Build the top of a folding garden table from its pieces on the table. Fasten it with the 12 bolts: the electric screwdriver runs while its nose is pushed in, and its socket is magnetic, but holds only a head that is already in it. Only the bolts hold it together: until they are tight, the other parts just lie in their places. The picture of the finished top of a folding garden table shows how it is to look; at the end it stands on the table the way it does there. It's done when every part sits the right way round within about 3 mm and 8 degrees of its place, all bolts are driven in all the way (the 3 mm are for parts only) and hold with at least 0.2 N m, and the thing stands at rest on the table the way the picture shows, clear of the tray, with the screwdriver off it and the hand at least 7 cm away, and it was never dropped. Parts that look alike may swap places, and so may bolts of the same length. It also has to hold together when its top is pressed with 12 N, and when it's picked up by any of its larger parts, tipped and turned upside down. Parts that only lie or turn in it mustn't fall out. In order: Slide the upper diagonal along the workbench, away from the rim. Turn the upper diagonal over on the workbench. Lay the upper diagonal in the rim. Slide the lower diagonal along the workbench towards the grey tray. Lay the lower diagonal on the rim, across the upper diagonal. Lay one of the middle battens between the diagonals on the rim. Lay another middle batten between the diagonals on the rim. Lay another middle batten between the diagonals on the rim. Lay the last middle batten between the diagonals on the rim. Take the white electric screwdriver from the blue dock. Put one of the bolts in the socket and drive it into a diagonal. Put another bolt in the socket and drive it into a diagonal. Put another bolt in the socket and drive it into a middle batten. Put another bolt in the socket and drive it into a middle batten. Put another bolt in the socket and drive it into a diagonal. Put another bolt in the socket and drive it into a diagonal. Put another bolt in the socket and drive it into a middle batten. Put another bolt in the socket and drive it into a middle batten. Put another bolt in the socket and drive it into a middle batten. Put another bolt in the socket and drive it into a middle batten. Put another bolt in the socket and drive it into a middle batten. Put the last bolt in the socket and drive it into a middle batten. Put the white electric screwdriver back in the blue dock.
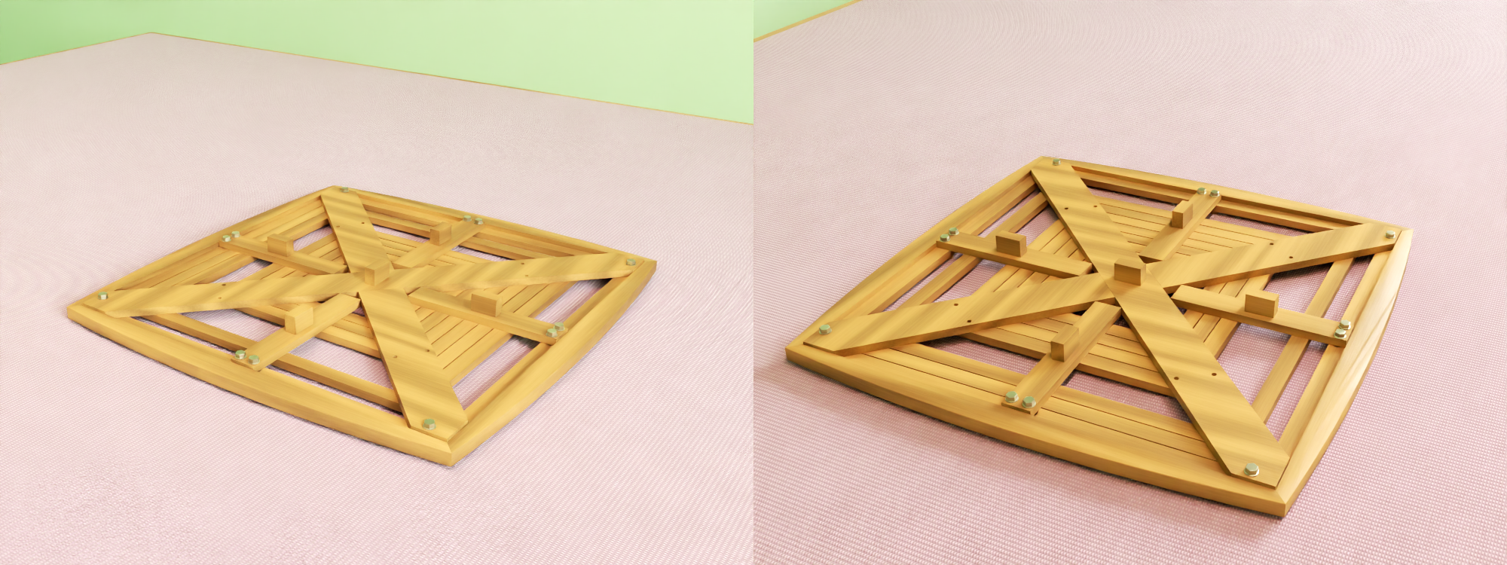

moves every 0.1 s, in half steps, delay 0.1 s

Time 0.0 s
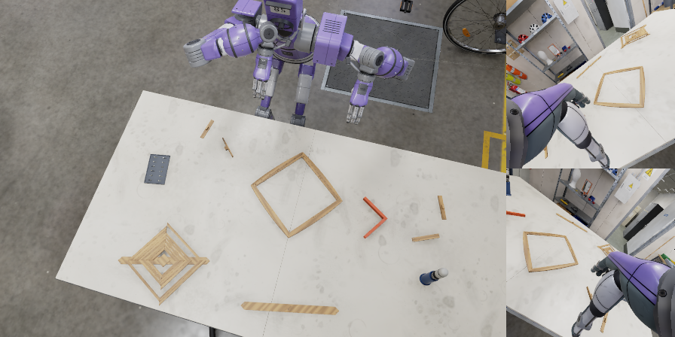C566 R502839493500600500472500404096t515488623i521606624m504606625r487607622e436808511 L589845466500600500528500596096t515512623i521394624m504394625r487393622e645846517

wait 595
R500502500502500496500
R499506502506502492500
R500510504509502486500
R500512504513502482500
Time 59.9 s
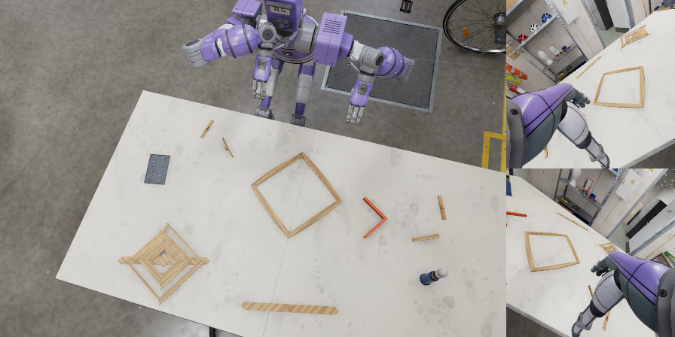C566 R502840493505600503471505404096t515488623i521606624m504606625r487607622e434810512 L590845466500600500528500596096t515512623i521394624m504394625r487393622e645846517

R501514507516504476500
R499516506518506471500
R500516509523508466500
R499516511525510461500
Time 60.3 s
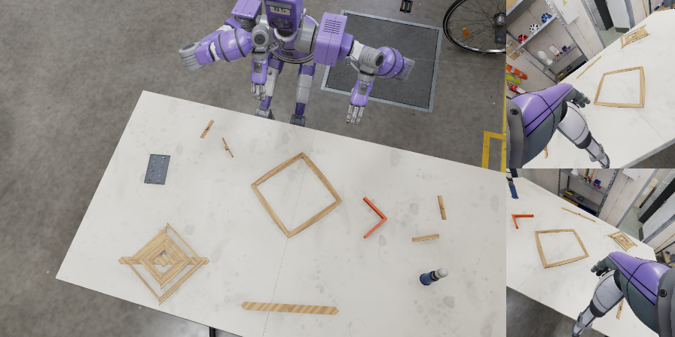C566 R503843496525595516470523407096t515488623i521606624m504606625r487607622e428819514 L590845466500600500528500596096t515512623i521394624m504394625r487393622e645846517

R499516511527512457500
R497514512529516452500
R493508510533518449500
R489502508534522447500
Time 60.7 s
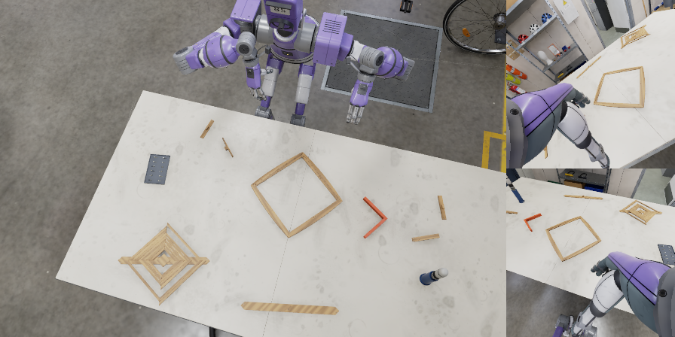C566 R504845498553580528472547416096t515488623i521606624m504606625r487607622e421829519 L589845466500600500528500596096t515512623i521394624m504394625r487393622e645847517

R486498507535526446500
R480494506536530442500e459570571
R473490501538534443500
R465488494538538443500
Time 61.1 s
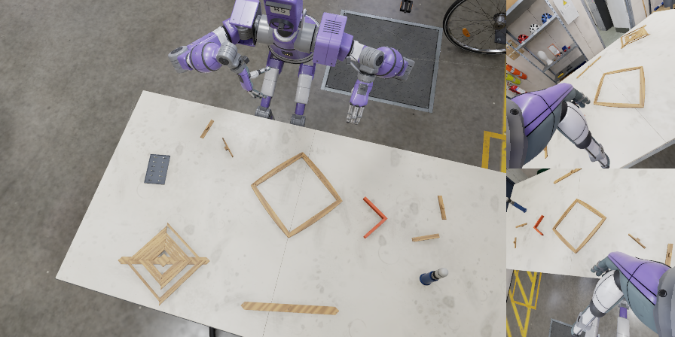C566 R501842499588539529485579440096t515488623i521606624m504606625r487607622e410846536 L589845466500600500528500596096t515512623i521394624m504394625r487393622e645847516

R457484488538542443500
R447484486539544446500e474530605
R440484482540546448500
R433490482540546453500e484502603
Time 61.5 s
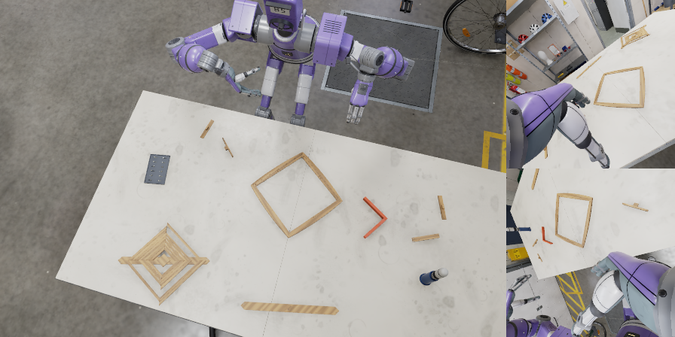C566 R491837496600496504505594466096t515488623i521606624m504606625r487607622e405852557 L589845466500600500528500596096t515512623i521394624m504394625r487393622e645846517

R431498487545540457500
R431508500550530464500e493478585
R437514512554522470500
R443516517554516470500e500460564
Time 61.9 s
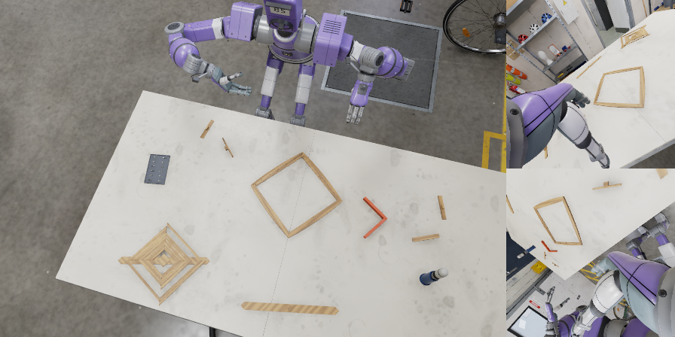C566 R477837494593474474526596497096t515488623i521606624m504606625r487607622e403847576 L589845466500600500528500596096t515512623i521394624m504394625r487393622e645847516

R449510518551512471500
R454506513550510473500e502448538
R458502509549510472500
R465496503546510473500e503442517
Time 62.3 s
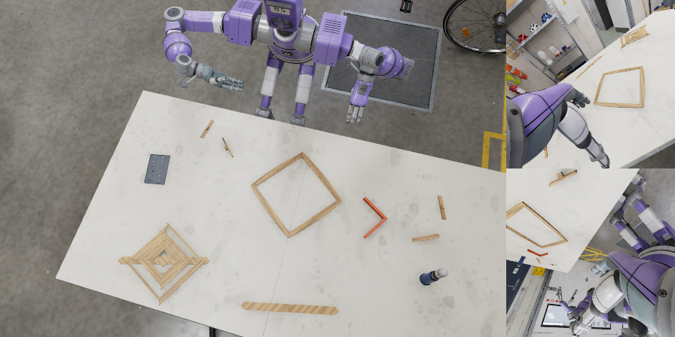C566 R468838496585469458544587524096t515488623i521606624m504606625r487607622e403839584 L589845466500600500528500596096t515512623i521394624m504394625r487393622e645847517

R473492496543508474500e503438504
R480492491540506477500e504438491
R488494483538506476500e503444479
R491488476535506477500
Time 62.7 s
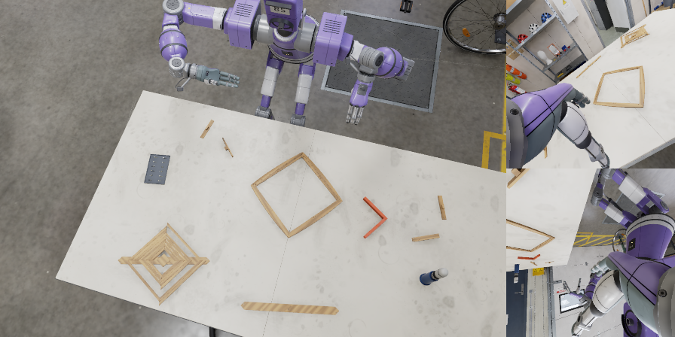C566 R462837494576470443560566545096t515488623i521606624m504606625r487607622e404826585 L589846466500600500528500596096t515512623i521394624m504394625r487393622e645847517

R496492471533504478500e505448462
R499498469530502479500
R506496465528502478500
R510498465527502480500
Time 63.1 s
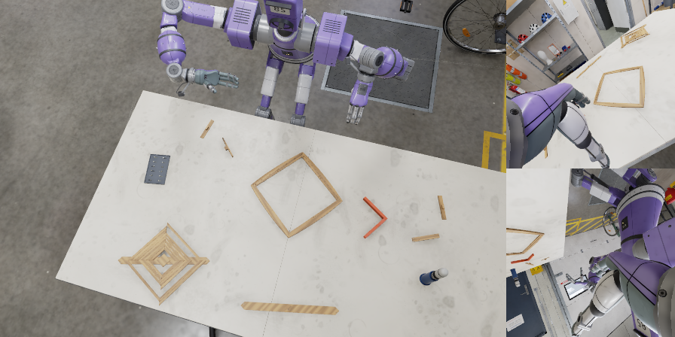C566 R461835487570473434571540558096t515488623i521606624m504606625r487607622e405814575 L590845466500600500528500596096t515512623i521394624m504394625r487393622e645846517

R513502464525502481500e509472449
R515504465522502482500
R515506465520502481500
R515506467518500484500
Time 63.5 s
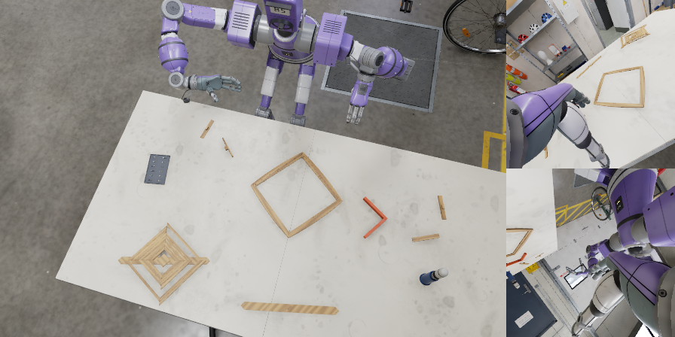C566 R464836479565475428576520562096t515488623i521606624m504606625r487607622e406810565 L590845466500600500528500596096t515512623i521394624m504394625r487393622e645846516

R516508472516500485500
R514508476513500486500
R511508481511500490500
R510506485508500493500
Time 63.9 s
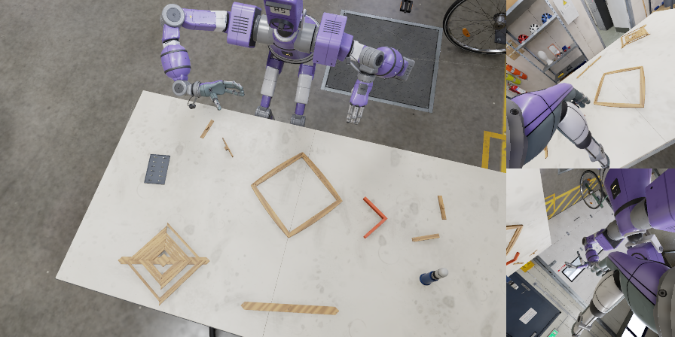C566 R467838474563476426577506564096t515488623i521606624m504606625r487607622e407809557 L589845466500600500528500596096t515512623i521394624m504394625r487393622e645846516

R508504488507500494500
R504504491504500495500
hold
hold
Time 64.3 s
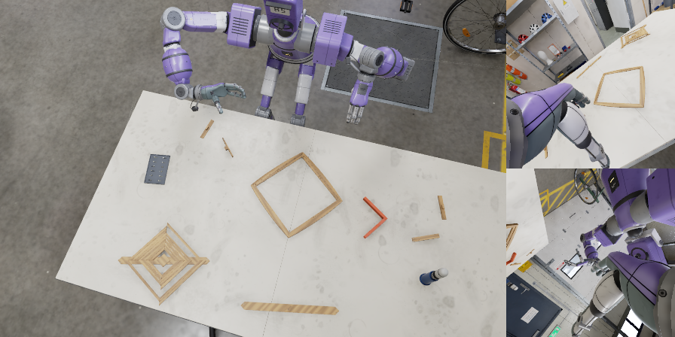C566 R468838472563477426577502564096t515488623i521606624m504606625r487607622e408810554 L589845466500600500528500596096t515512623i521394624m504394625r487393622e645846516

hold
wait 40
R498500499503502499500
R489500499508504497500
R471502500517510493500e497496516
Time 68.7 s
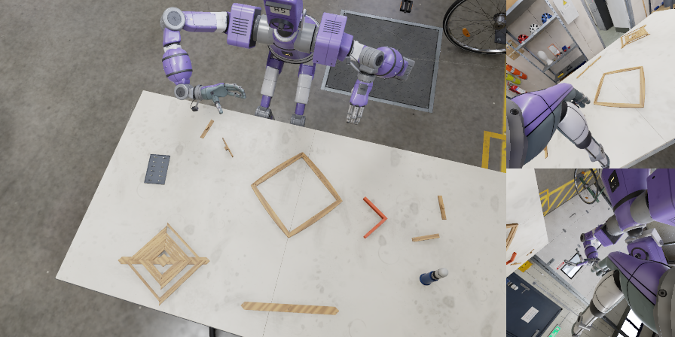C566 R468838472562477425577501564096t515488623i521606624m504606625r487607622e408810555 L589845466500600500528500596096t515512623i521394624m504394625r487393622e645846516

R449504500527516486500
R430506502536520480500e494498539
R418510505545524471500e496500547
R406512511551528462500e494504555
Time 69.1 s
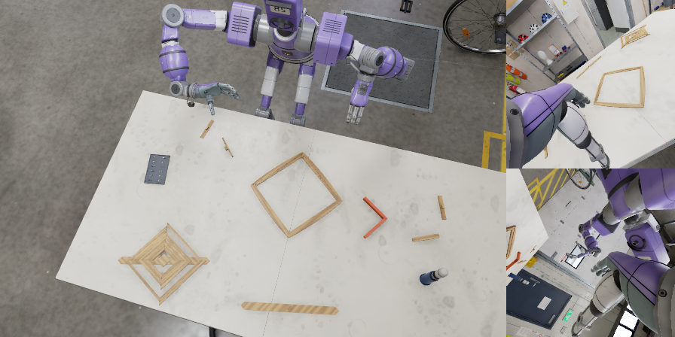C566 R456840471551488415583479552096t515488623i521606624m504606625r487607622e407809563 L589845466500600500528500596096t515512623i521394624m504394625r487393622e645847517

R398516518554528452500
R398520524552526443500e491522560
R403528527551526436500
R411530529546522431500e495530553
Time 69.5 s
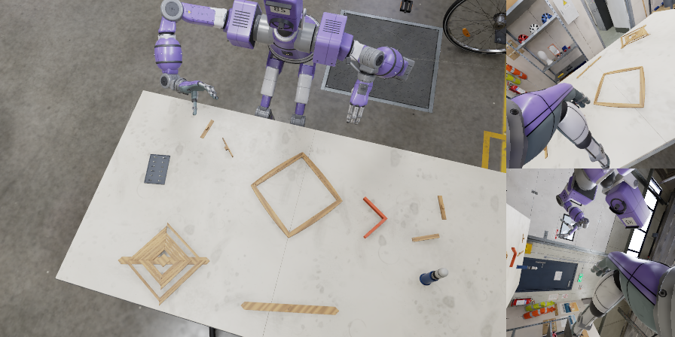C566 R434844475533508406574436520096t515488623i521606624m504606625r487607622e405813575 L589845466500600500528500596096t515512623i521394624m504394625r487393622e645847517

R421534531541518429500e496538549
R435536529532514433500e496538540
R446536525527512438500e498536532
R460530519520508445500
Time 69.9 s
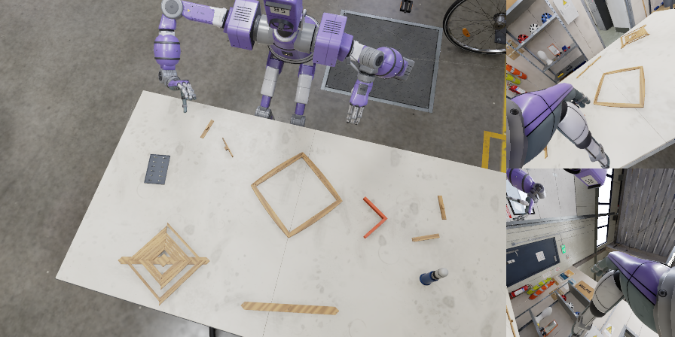C566 R419852481528520406534406491096t515488623i521606624m504606625r487607622e404820584 L589845466500600500528500596096t515512623i521394624m504394625r487393622e645846517

R473528514514504458500e499526515
R483516507508502473500
R491508505504502487500
hold
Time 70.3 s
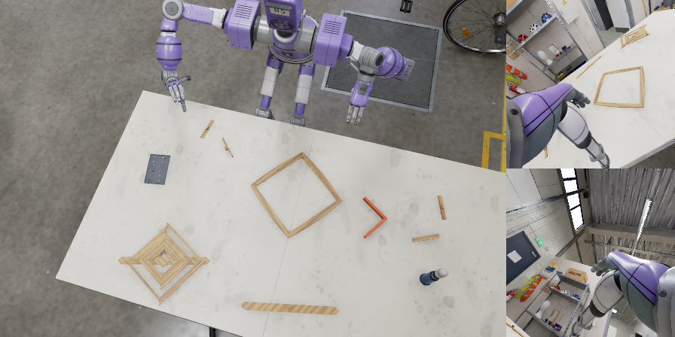C566 R413857484532520407507402481096t515488623i521606624m504606625r487607622e404824586 L589845466500600500528500596096t515512623i521394624m504394625r487393622e645846516

hold
hold
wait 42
B500498500
B499496500
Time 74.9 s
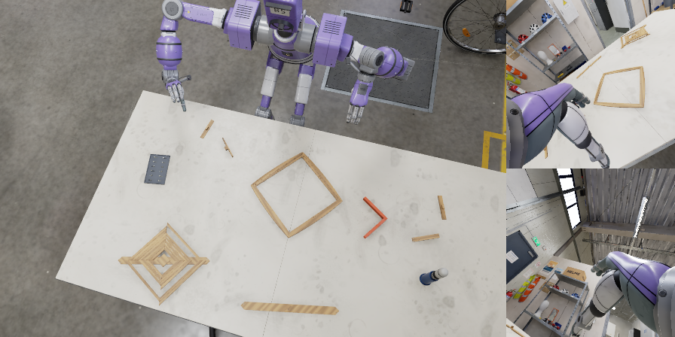C566 R413857484531520407507402481096t515488623i521606624m504606625r487607622e404824586 L589845466500600500528500596096t515512623i521394624m504394625r487393622e645846516

B499493500
B499491500
B499488500
B498486500
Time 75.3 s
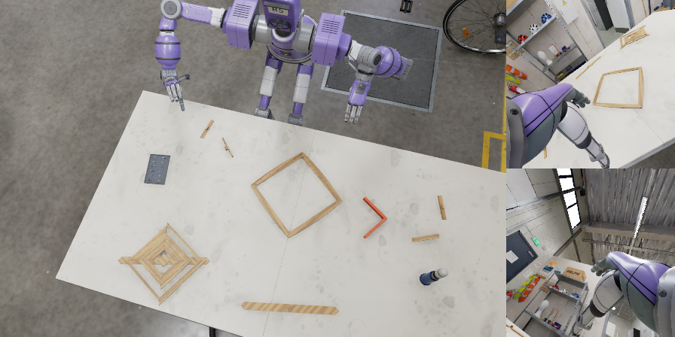C566 R411857485531520407507402481096t515488623i521606624m504606625r487607622e401824587 L587845467500600500528500596096t515512623i521394624m504394625r487393622e642847518

B498483500
B497481500
B497479500
B497478500
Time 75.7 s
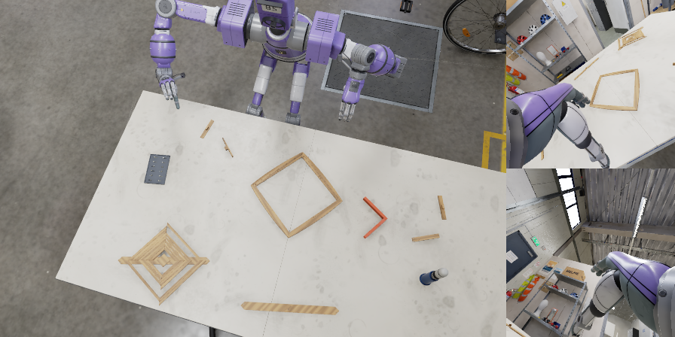C566 R404857488531520407507402481096t515488623i521606624m504606625r487607622e394824590 L580845470500600500528500596096t515512623i521394624m504394625r487393622e635847521

B497476500
B496473500
B496471500
B496469500
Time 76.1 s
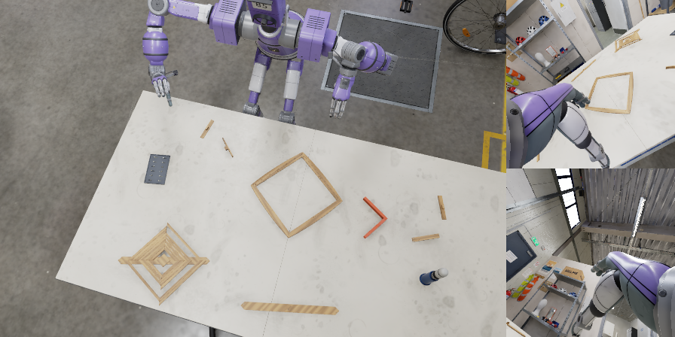C566 R394857493531520407507402481096t515488623i521606624m504606625r487607622e384824595 L571845475500600500528500596096t515512623i521394624m504394625r487393622e625847526

B496468499
B496467499
B495465500
B495463500
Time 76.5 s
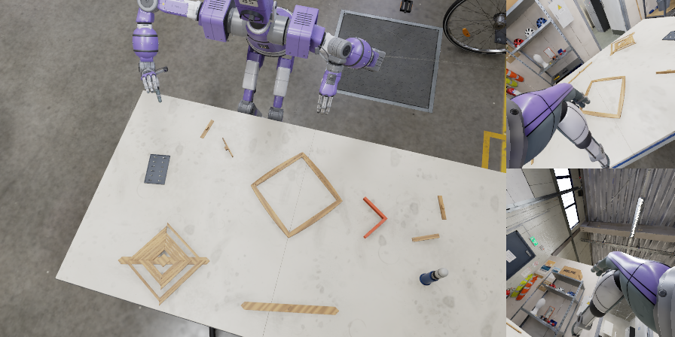C566 R382857498531520407507402481096t515488623i521606624m504606625r487607622e371824601 L558845480500600500528500596096t515512623i521394624m504394625r487393622e612847531

B495463500
B495461500
B495461500
B495460500
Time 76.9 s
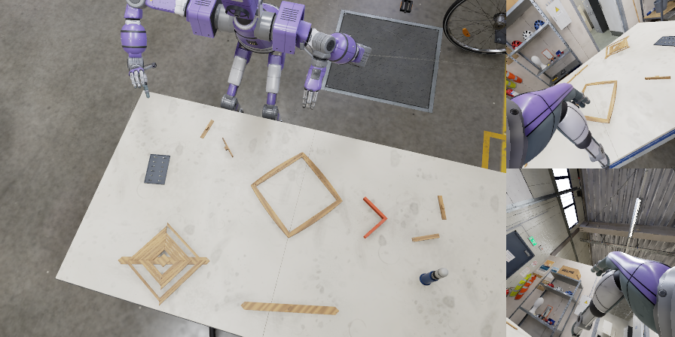C566 R369857504531520407507402481096t515488623i521606624m504606625r487607622e360824606 L545845486500600500528500596096t515512623i521394624m504394625r487393622e601847536

B494459500
B494458500
B495458500
B495458500
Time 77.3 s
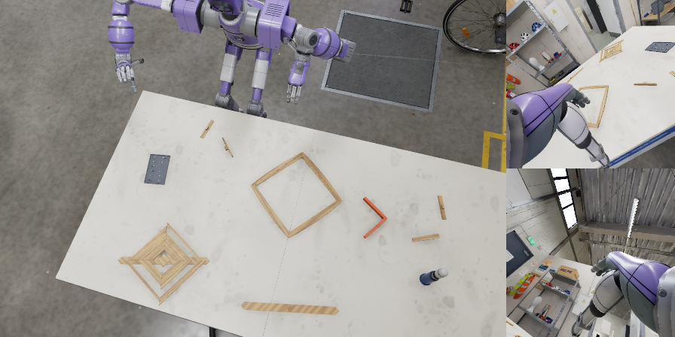C566 R351857512531520407507402481096t515488623i521606624m504606625r487607622e340824614 L527845494500600500528500596096t515512623i521394624m504394625r487393622e581847545

B494459499
B494458499
B494457500
B495458500
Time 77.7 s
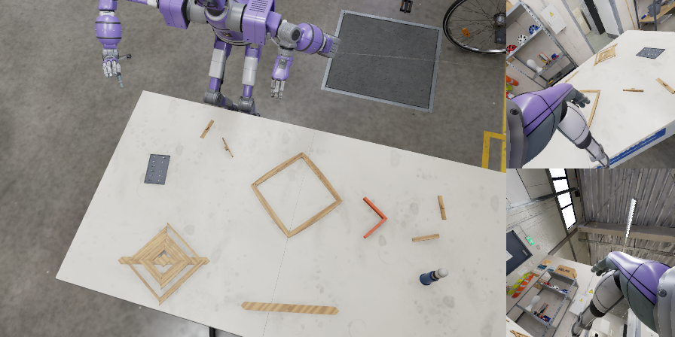C566 R335857520531520407507402481096t515488623i521606624m504606625r487607622e324824622 L511845501500600500528500596096t515512623i521394624m504394625r487393622e565847552

B495458500
B495459500
B494460500
B494462500
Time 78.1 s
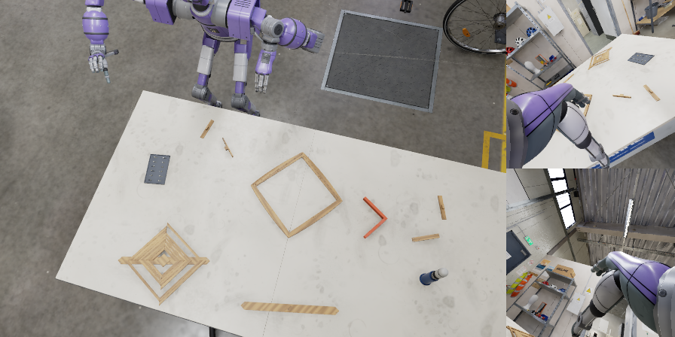C566 R321857526531520407507402481096t515488623i521606624m504606625r487607622e312824627 L497845507500600500528500596096t515512623i521394624m504394625r487393622e553847557

B495462500
B495463500
B496465499
B496466500
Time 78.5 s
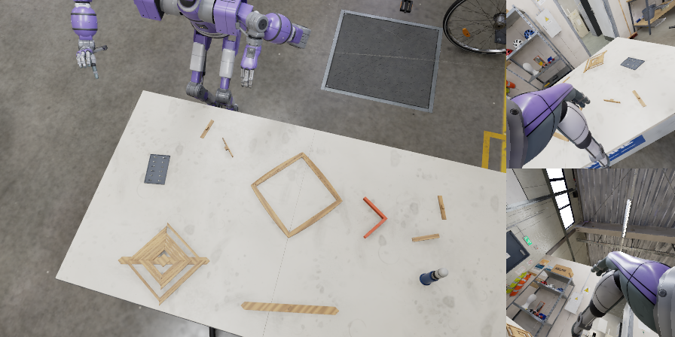C566 R306857532531520407507402481096t515488623i521606624m504606625r487607622e298824634 L482845514500600500528500596096t515512623i521394624m504394625r487393622e538847564

B496467500
B496469500
B496471500
R503500499 B496472500
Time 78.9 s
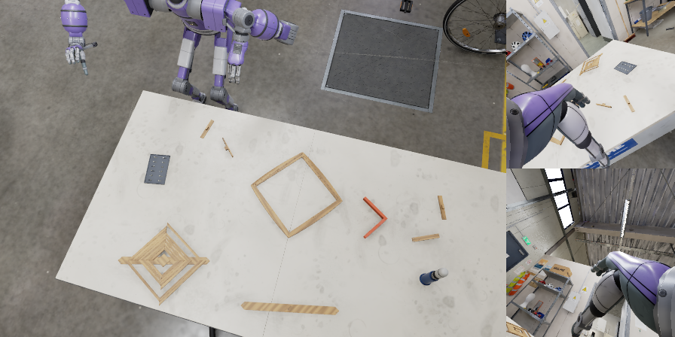C566 R292857539531520407507402481096t515488623i521606624m504606625r487607622e282824641 L468845520500600500528500596096t515512623i521394624m504394625r487393622e523846570

B496475500
B497477499
B497479500
B498481500
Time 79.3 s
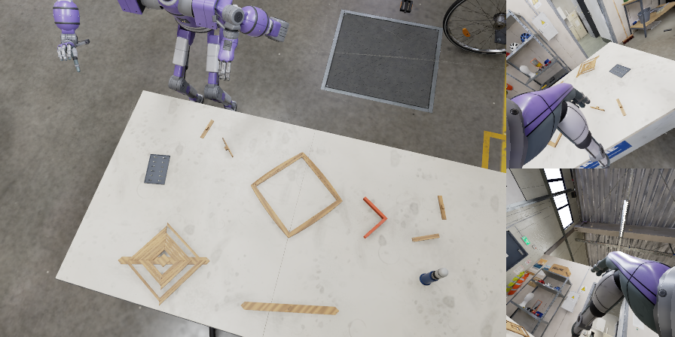C566 R283857543531520407507402481096t515488623i521606624m504606625r487607622e273824645 L458845524500600500528500596096t515512623i521394624m504394625r487393622e514846575

B498483500
B498485500
B498488500
B499490500
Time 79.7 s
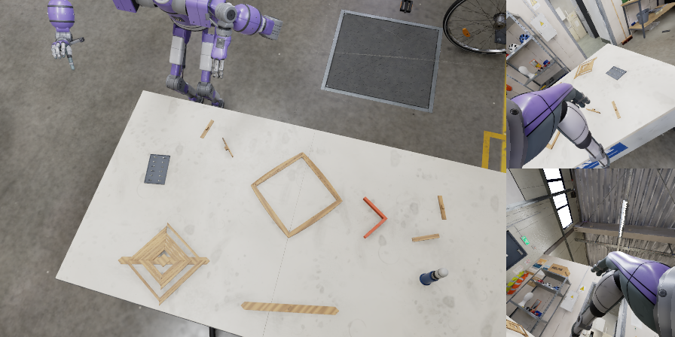C566 R277857546531520407507402481096t515488623i521606624m504606625r487607622e268824647 L453845527500600500528500596096t515512623i521394624m504394625r487393622e509846577

B499493500
B499495500
hold
B500498500
